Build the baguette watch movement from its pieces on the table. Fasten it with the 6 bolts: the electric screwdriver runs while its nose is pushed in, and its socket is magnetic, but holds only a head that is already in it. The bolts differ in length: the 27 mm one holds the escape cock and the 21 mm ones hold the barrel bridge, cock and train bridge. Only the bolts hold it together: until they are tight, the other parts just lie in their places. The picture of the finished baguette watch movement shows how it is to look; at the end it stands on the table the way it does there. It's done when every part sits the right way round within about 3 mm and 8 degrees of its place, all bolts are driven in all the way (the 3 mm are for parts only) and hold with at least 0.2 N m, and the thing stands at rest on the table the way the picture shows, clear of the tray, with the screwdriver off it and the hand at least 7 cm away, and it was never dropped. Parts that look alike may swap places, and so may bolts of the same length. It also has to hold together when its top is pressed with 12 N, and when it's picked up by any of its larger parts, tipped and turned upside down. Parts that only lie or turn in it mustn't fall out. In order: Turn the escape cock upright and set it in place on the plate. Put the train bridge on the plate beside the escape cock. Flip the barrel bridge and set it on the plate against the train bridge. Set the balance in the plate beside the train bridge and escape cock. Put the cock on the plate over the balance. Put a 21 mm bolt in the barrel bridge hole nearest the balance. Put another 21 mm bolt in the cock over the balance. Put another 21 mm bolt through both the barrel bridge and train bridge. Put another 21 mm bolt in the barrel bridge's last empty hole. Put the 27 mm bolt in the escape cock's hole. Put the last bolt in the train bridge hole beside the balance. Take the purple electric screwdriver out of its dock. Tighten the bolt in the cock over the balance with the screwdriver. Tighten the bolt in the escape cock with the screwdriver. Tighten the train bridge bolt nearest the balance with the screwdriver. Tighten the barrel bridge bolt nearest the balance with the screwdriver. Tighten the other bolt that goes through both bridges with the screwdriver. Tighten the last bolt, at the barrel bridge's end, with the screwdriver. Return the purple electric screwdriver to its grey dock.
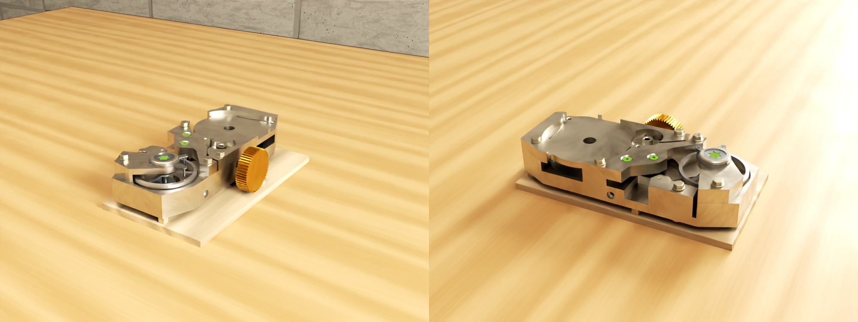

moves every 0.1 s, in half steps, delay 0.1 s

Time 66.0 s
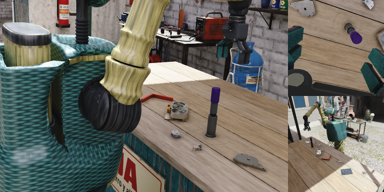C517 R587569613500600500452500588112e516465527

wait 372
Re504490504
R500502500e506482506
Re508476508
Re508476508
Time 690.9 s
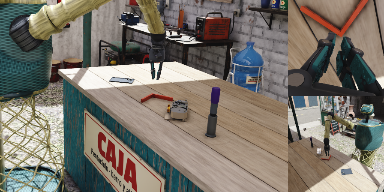C517 R522625762501600502402501517014e482498669

R471500565516466500500e514528498
R473500563516466500500
R473500563514464502500
R473500565514466502500
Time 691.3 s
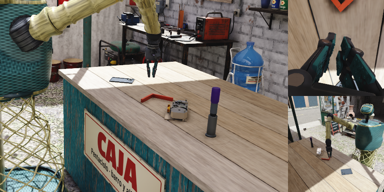C517 R516625775500599513400501491014e485504671

R471500565516466504500e522542506
R471500565516466504500
R471500563514466506500
R469500565514466506500e522554514
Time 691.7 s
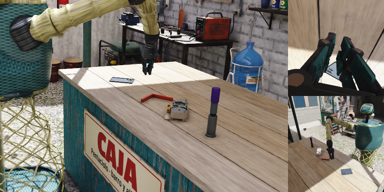C517 R510625789493597522406501466014e489511673

R469498565514466506500
R471500563514466508500
R471500565512466508500
R471500567512466510500
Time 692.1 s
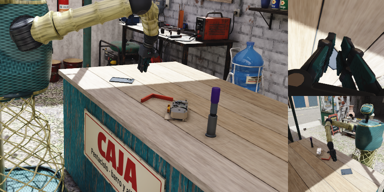C517 R503625803481594528418500443014e493522678

R469500565512464510500e519564538
R469500563512464510500
R469502565510466512500
R471504567508466512500
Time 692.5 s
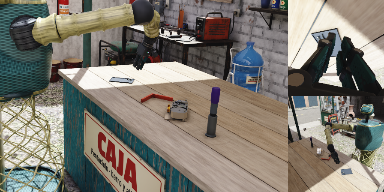C517 R497625817467590528436500424014e497534686

R471508567508466512500e505564564
R471512563508466512500
R471522561508466512500
R469530563506466514500
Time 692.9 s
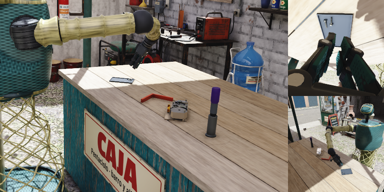C517 R491627830452585522457500410014e498547701

R473546557504470512500
R479564546502476510500e485572572
R487564528502484506500
R494552512
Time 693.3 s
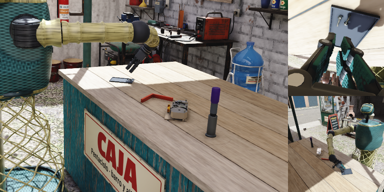C517 R486638841441580513477499403014e495561718

R498534502
R502512500
hold
hold
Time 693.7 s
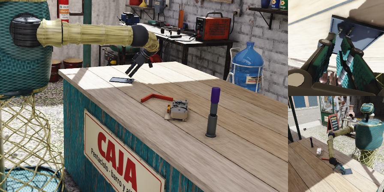C517 R485644842441580513478500402014e494566722

hold
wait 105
R498500500500500500506
R496502504
R496502506
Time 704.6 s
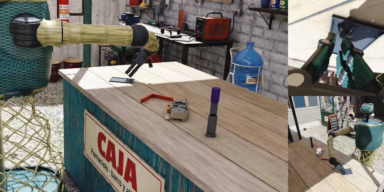C517 R485644842441580513478500402018e494566721

R494504508
R494504508
R494504508
R496504508
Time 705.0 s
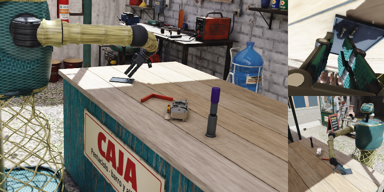C517 R484645844441580513478500402020e493567723

R496506506
R496508502
R498508500
R500506498
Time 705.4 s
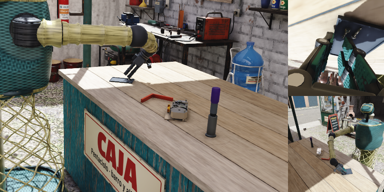C517 R483646845441580513478500402020e493567724

R500504496
hold
R498500494
R498498494
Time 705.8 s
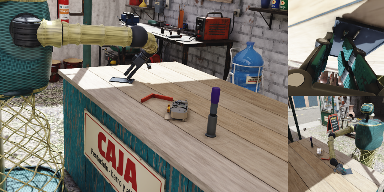C517 R483647844441580513478500402020e493568724

R498498494
R498500494
R498500494
R500500496
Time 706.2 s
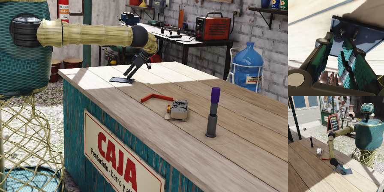C517 R483647843441580513478500402020e494567722

R500500498
hold
hold
hold
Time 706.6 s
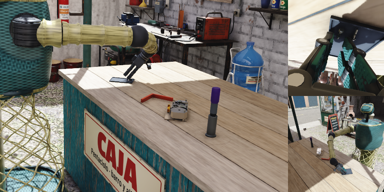C517 R483647843441580513478500402020e494567722

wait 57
R500500500500500500494
R504500498
R508500498
R510502498
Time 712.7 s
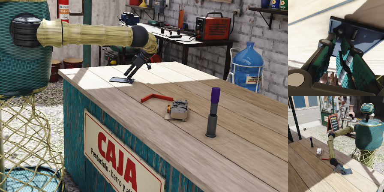C517 R484647842441580513478500402014e494567722

R508504500
R506506500
R502506500
hold
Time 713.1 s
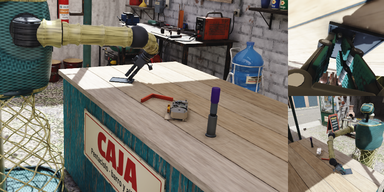C517 R485648842441580513478500402014e494568722

hold
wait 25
R500500500500500500486
hold
hold
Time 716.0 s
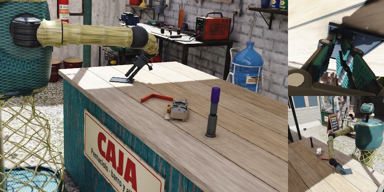C517 R485648842441580513478500402013e494568722

hold
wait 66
R500494500
R500482500
R502466498
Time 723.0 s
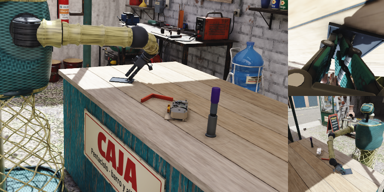C517 R485648842441580513478500402008e494568722

R504446494500504498500e508470480
R510434484498512494500
R519432466496522490500
R527438453496530488500
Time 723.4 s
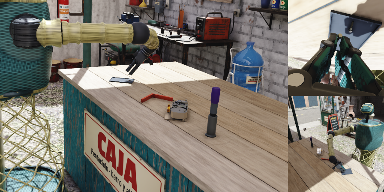C517 R486638840444581515474500403008e495561718

R531458449496532488500e513438424
R531474449494534488500
R533484449492534488500
R533488449490534486500
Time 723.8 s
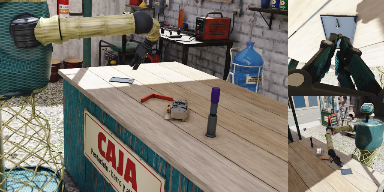C517 R493628830456587524452500412008e498546702

R531490447490534486500e497442452
R531494447490534488500
R533498447488534490500
R531500447486534490500
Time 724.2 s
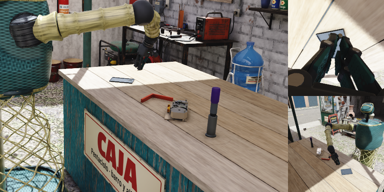C517 R500626819471592527431500427008e497534691

R531498447486534488500e484444478
R531498447486534490500
R531500447486534492500
R531498449484534492500
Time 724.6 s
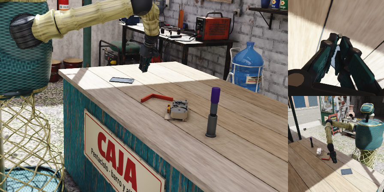C517 R507627807485596524415499447008e494522686

R529500447484534494500
R529498447484534494500e486460496
R529500447484534496500
R531500447482534496500
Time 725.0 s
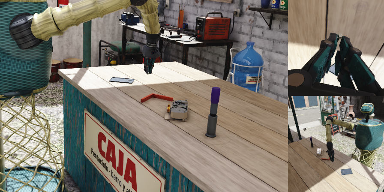C517 R513626796494598516404499471008e491512684

R529500447482534498500
R529500449484534498500
R529500449484534498500e490482504
R529500447482534500500
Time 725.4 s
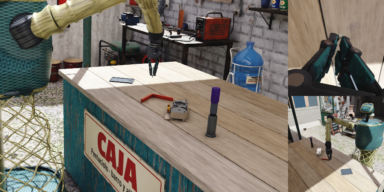C517 R520627785498600505400499496008e488505685

R529500447484534502500
R531500447484534502500
R529500447484534504500
R529500449484534506500e502502502
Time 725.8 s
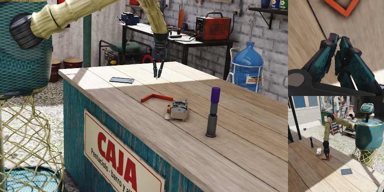C517 R527627773497600494402499522008e486503685

R529500449484534506500
R529500447484534506500
R527498447484534506500e504510496
R527498449486534508500
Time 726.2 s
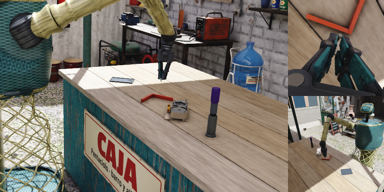C517 R533627762490598485411498546008e487503685

R527500447486534510500
R529500447488534510500
R529500447488534510500
R529498447488534512500
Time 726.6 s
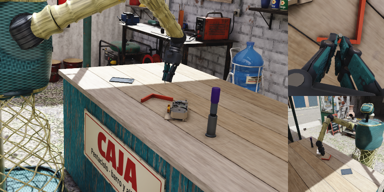C517 R539627751478595480426498568008e488506684

R529498447490534512500e514526484
R527500447490534512500
R527502447490534514500
R529502447492534514500
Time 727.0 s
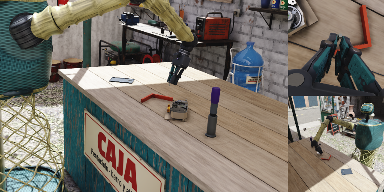C517 R545626740465591480446498584008e490511680

R529502449494534514500e514538476
R529498449494534514500
R527500447494534516500
R527500449496534516500
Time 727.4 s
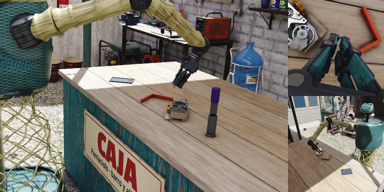C517 R552626728451586487470497595008e493519676

R527502451498534516500
R527502449498534514500
R527506451500534514500e511550468
R529510451500534516500
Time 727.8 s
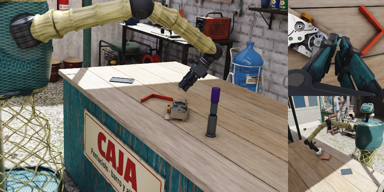C517 R558627717439579499495497600008e496527671

R529516449502534516500
R527524451502532516500
R523538456502530514500
R519548466502524510500
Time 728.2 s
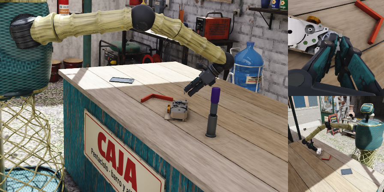C517 R564630707432571517521497598008e498540665

R512546482502514506500
R502534496
R498516502
hold
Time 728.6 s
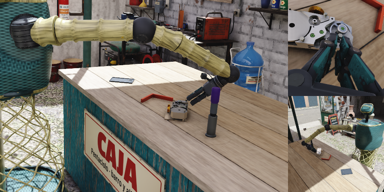C517 R567639702430567526532497595008e499551663

hold
hold
hold
hold
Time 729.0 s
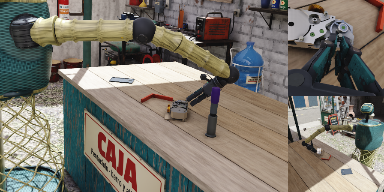C517 R567640702431568526532497595008e499551663

hold
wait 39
R500504502500502498500
R500508502
R498508500
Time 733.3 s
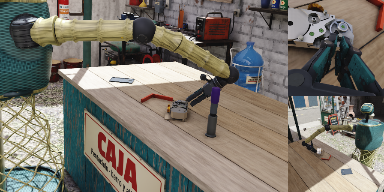C517 R567641702431568526533497594008e499551663

R498506500
R498504502
R498504502
R500502500
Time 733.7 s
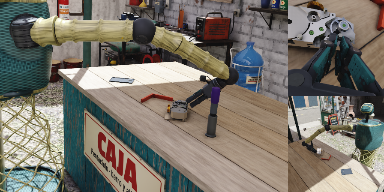C517 R567642702432568526533497594008e499552663

hold
R500500502
R498500504
R496500502
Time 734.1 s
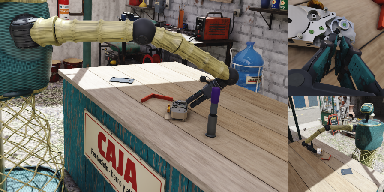C517 R567642702432568526533497594008e499552663

R496500498
R500500498
R504498500
R502498504
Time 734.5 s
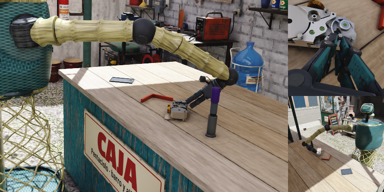C517 R567643702432568526533497594008e499552663

R496500504
R494500500
hold
R502498498
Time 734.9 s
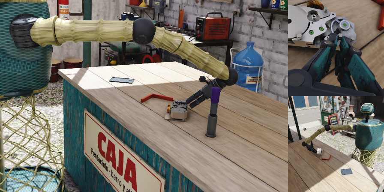C517 R567643702432568526533497594008e499552663

R504500500
R500500504
R496500504
R496498500
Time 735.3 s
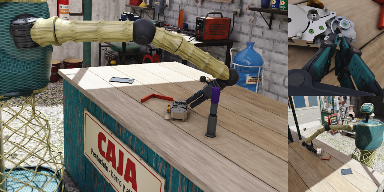C517 R567643702432568526533497594008e499553664

R498500498
hold
R502502502
hold
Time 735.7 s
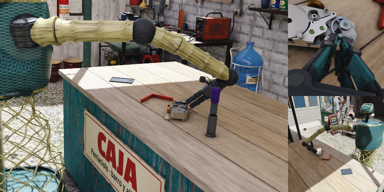C517 R567643702432568526533497594008e499552663

R498502502
R498504500
hold
R500502502
